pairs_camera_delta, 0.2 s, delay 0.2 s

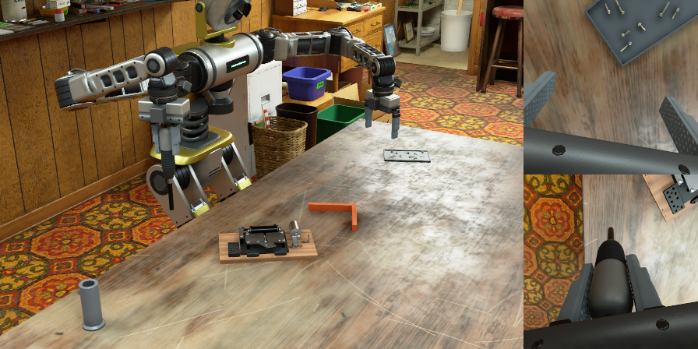R -224 -61 1684, 2 92 38, 96 9 -28, 33. L 383 -146 2276, 4 90 44, 57 34 -75, 110. Base. Camera 853, -2 -92 -38

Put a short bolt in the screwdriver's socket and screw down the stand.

R: position x=+0 y=-1 z=+0 grip=-33 | L: position x=+77 y=-3 z=+28 rotation rx=+1.7 ry=-26.3 rz=-15.1 | base forward=+0 left=+0 turn_left=+0.0
